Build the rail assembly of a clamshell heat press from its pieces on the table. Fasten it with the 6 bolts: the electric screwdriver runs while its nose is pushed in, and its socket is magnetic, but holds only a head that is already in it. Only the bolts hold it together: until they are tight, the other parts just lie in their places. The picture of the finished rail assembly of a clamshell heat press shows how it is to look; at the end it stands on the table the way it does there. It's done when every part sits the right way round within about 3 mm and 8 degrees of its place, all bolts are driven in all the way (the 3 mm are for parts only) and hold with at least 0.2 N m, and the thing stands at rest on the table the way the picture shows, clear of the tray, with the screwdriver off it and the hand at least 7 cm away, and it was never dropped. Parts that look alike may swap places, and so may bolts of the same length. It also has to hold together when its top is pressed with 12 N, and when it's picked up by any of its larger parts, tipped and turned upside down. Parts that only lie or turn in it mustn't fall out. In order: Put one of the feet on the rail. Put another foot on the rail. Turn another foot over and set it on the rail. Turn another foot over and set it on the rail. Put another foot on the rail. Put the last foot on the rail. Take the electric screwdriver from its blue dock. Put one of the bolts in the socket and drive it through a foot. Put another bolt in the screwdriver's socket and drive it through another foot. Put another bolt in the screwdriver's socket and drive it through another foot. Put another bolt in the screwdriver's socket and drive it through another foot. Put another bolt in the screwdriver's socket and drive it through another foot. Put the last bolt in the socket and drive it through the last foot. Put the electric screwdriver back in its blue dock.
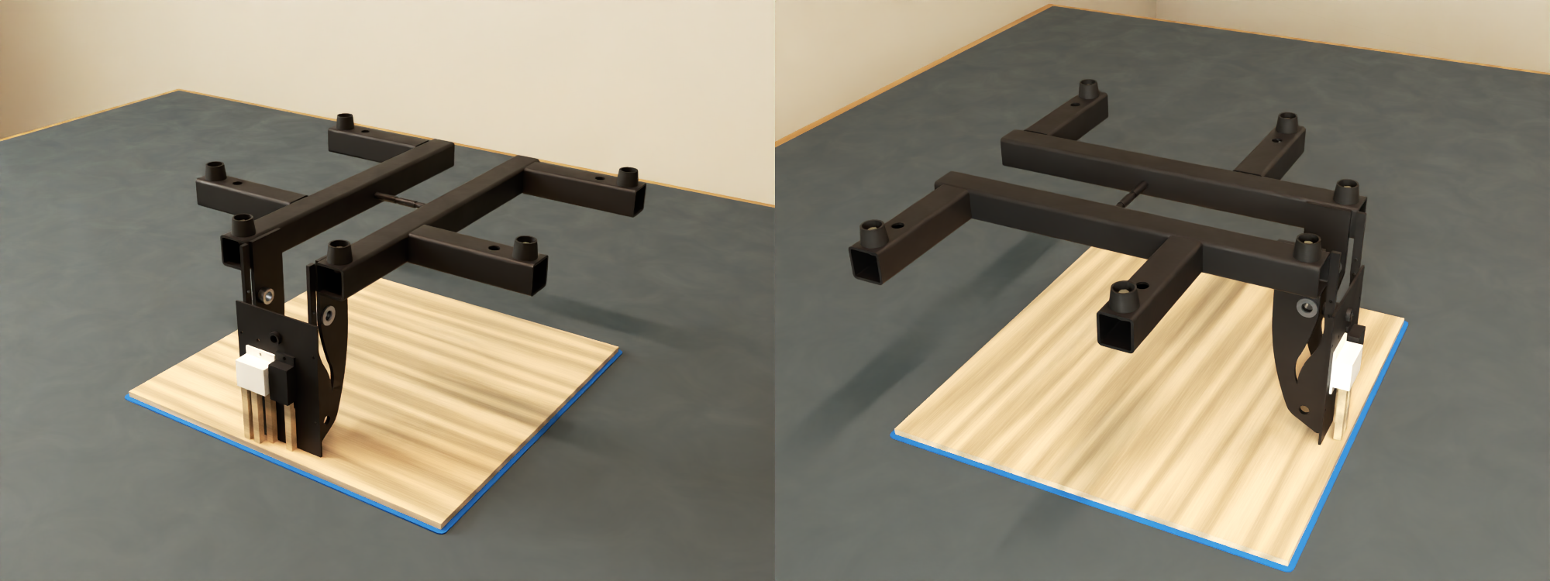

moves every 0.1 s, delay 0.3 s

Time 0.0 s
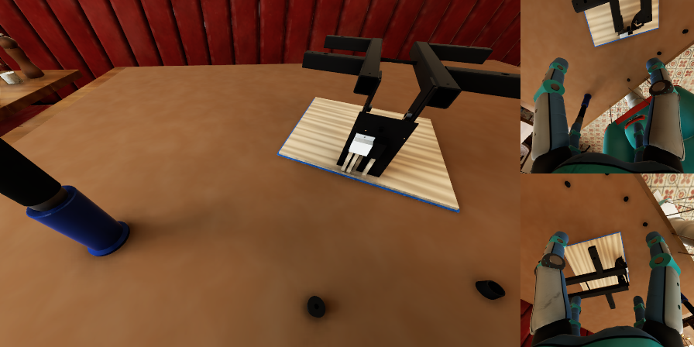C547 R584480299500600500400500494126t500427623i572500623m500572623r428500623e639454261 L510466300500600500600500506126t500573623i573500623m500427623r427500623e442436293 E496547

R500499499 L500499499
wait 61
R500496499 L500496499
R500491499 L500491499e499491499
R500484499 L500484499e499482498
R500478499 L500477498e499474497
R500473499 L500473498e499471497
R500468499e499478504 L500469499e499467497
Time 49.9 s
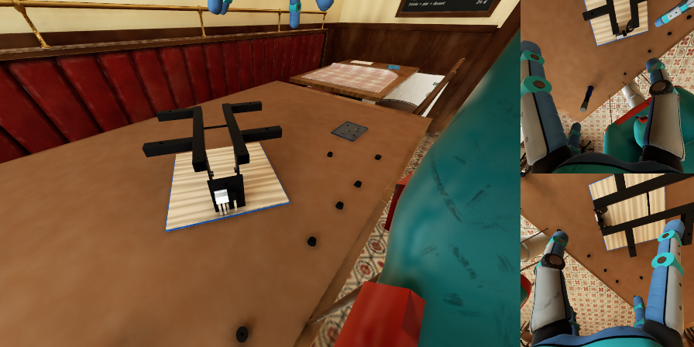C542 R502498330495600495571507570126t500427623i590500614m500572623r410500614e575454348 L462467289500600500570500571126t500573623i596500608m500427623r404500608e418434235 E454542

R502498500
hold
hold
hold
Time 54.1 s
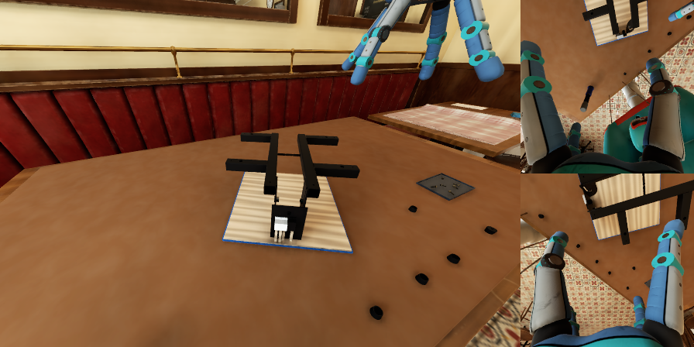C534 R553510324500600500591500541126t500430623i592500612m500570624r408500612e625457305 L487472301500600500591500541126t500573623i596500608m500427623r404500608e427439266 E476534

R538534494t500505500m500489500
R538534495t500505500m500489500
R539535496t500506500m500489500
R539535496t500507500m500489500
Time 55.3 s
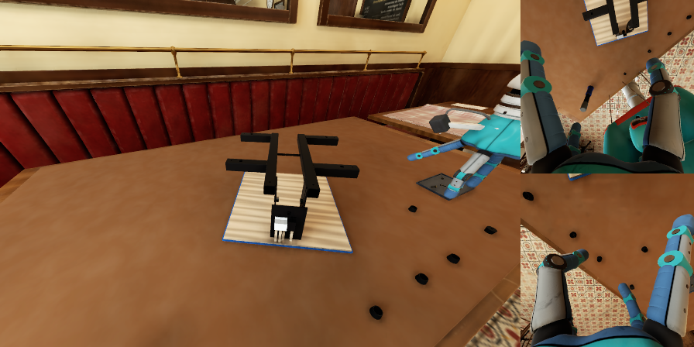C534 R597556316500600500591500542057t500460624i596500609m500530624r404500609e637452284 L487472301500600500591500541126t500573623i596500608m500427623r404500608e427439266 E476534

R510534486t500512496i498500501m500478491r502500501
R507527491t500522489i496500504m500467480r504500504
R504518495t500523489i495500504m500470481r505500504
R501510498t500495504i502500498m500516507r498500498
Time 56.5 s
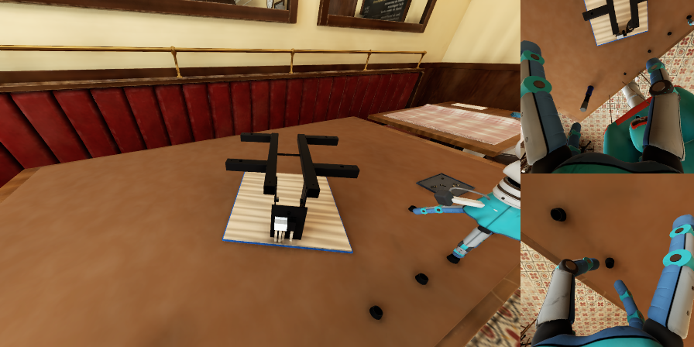C534 R605582306501600500591500541035t500476623i596500609m500524623r404500609e638466288 L487472301500600500591500541126t500573623i596500608m500427623r404500608e427439266 E476534

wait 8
R501500500
R503506501
R504512501e498508505
R503516500
R502516501
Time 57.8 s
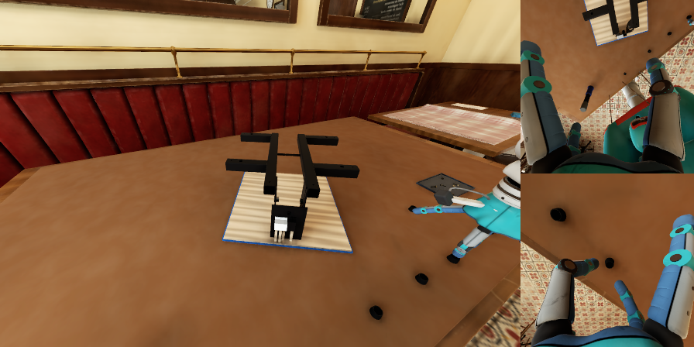C534 R605582306501600500591500541036t500475623i596500609m500525623r404500608e638468289 L487472301500600500591500541126t500573623i596500608m500427623r404500608e427439266 E476534

R501512499
R501507499
hold
R500499500
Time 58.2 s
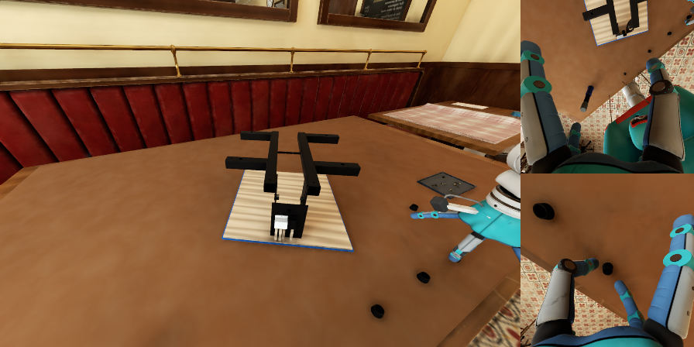C535 R602586306501600500591500542036t500475623i596500609m500525623r404500608e634469290 L484468299500600500591500541126t500573623i596500608m500427623r404500608e424435264 E476534

Rt500503500m500498500
Rt500505500m500496500
Rt500505500
Rt500505500m500496500
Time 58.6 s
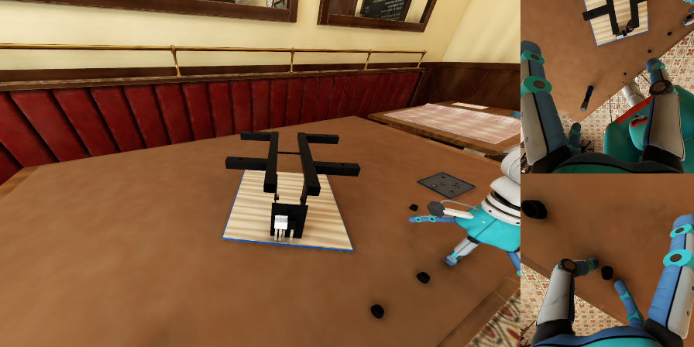C535 R602587306501600500591500542036t500475623i596500609m500525623r404500608e633470290 L484469299500600500591500541126t500573623i596500608m500427623r404500608e424436264 E476534

Rt500505500m500495500
Rt500505500
Rt500505500m500495500
Rt500505500m500495500
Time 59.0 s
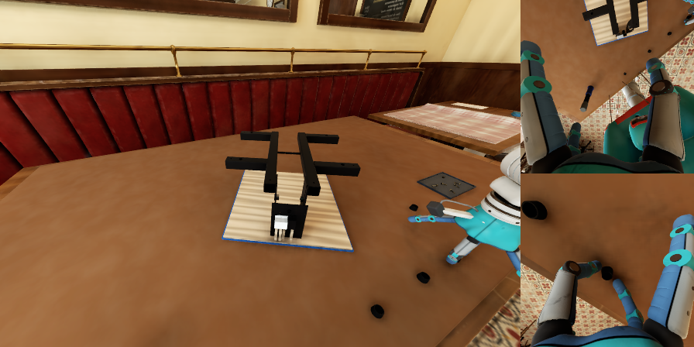C535 R602587306501600500591500542025t500482623i596500609m500520623r404500608e633470290 L484469299500600500591500541126t500573623i596500608m500427623r404500608e424436264 E476534

Rt500505500m500495500
Rt500505500m500495500
Rt500501500m500499500
Rt500504497i499500501m500494497r501500501
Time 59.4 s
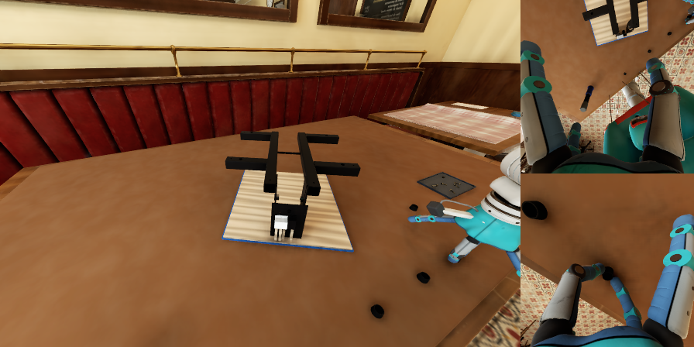C535 R602587306501600500591500542014t500488624i596500609m500515623r404500608e633470290 L484469299500600500591500541126t500573623i596500608m500427623r404500608e424436264 E476534

Rt500506496i497500503m500492495r503500503
Rt500507497i495500504m500491496r505500504
Ri495500504r505500504
Ri495500504r505500504
Ri495500504r505500504
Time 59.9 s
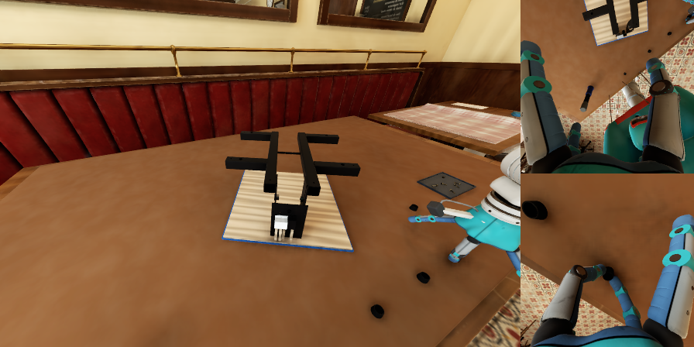C535 R602587306501600500591500542011t500489623i595500610m500514623r405500610e633470290 L484469299500600500591500541126t500573623i596500608m500427623r404500608e424436264 E476534

Ri494500504r506500504
Ri494500504r506500504
Ri495500503r505500503
Ri495500503r505500503
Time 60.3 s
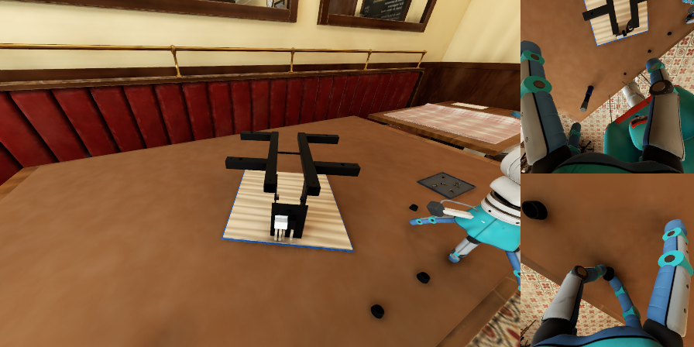C535 R602587306501600500591500542011t500489624i589500615m500514623r411500614e633470290 L484469299500600500591500541126t500573623i596500608m500427623r404500608e424436264 E476534

hold
hold
R500496499
R500490499
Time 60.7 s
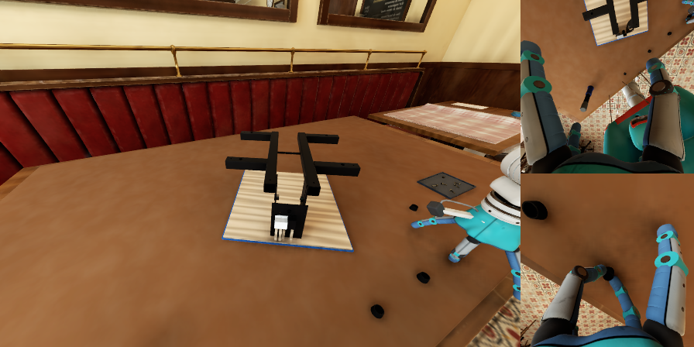C535 R602587306501600500591500542011t500489624i583500618m500514623r417500618e633470290 L484469299500600500591500541126t500573623i596500608m500427623r404500608e424436264 E476534

R497481502m500491496
R489472506
R481465511
R475461514
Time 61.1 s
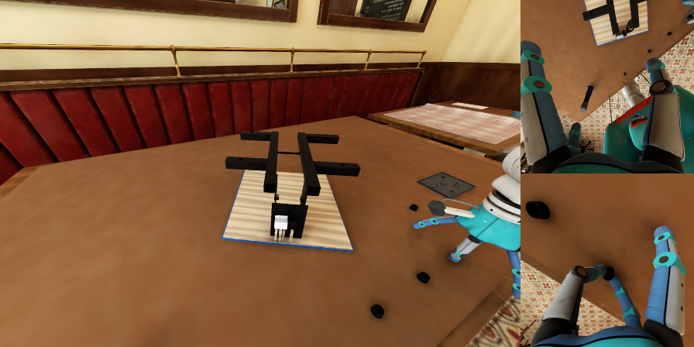C535 R602585306501600500591499542011t500489624i581500619m500514623r419500619e634467289 L484469299500600500591500541126t500573623i596500608m500427623r404500608e424436264 E476534

R472461516
R471461516
R471461516
R472460517
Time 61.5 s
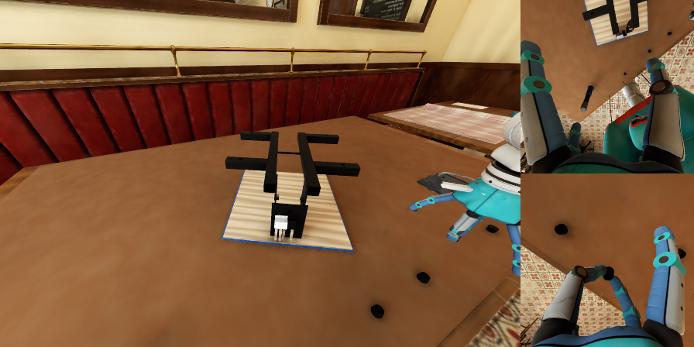C535 R593570311501600500591499542011t500489624i581500619m500514623r419500619e633460289 L484469299500600500591500541126t500573623i596500608m500427623r404500608e424436264 E476534

R471461518
R470462519500500501500
R468463520
R467464519
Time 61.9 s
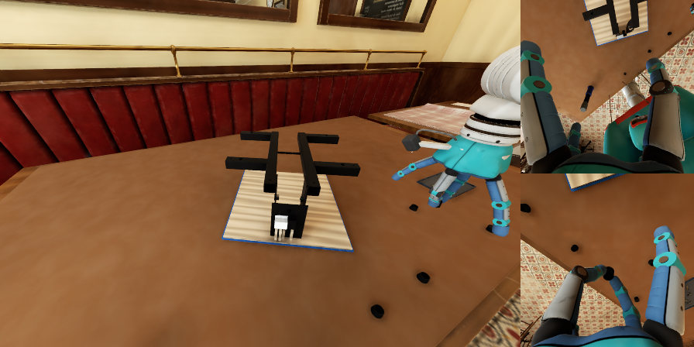C535 R581553318501600500591499542011t500489624i581500619m500514623r419500619e631457291 L484469299500600500591500541126t500573623i596500608m500427623r404500608e424436264 E476534

R468467519
R469472520
R471480520e481508525
R474489518
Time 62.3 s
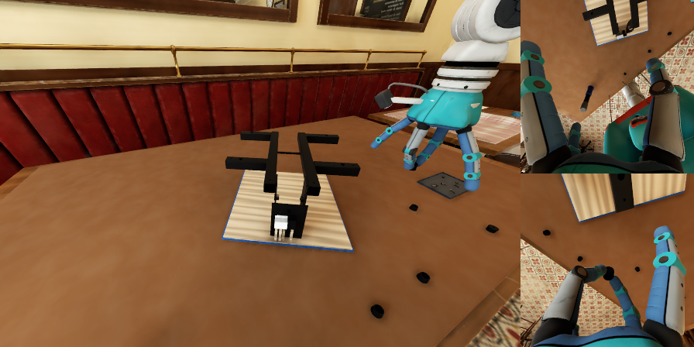C535 R567538327500600500591500542011t500489624i581500619m500514623r419500619e627459298 L484469299500600500591500541126t500573623i596500608m500427623r404500608e424436264 E476534

R478499515
R484509510
R490513506
R495512502
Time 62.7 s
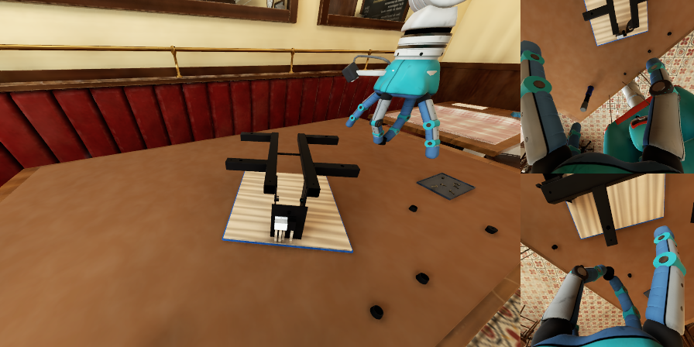C534 R558535336500600500591500541011t500489624i581500619m500514623r419500619e622466309 L487472301500600500591500541126t500573623i596500608m500427623r404500608e427438266 E476534

R498507500
hold
hold
hold
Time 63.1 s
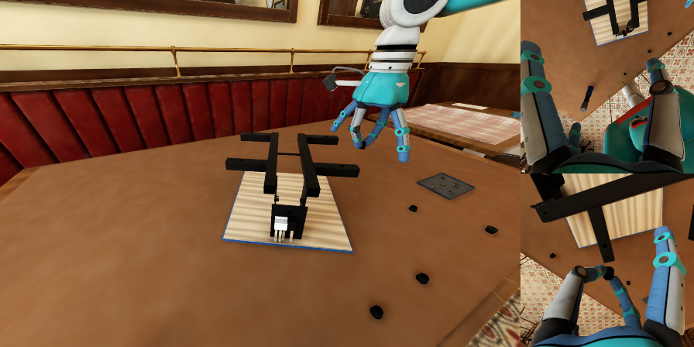C534 R554540339500600499591500541011t500489624i581500619m500514623r419500619e619470312 L487472301500600500591500541126t500573623i596500608m500427623r404500608e427438266 E476534

hold
hold
hold
hold
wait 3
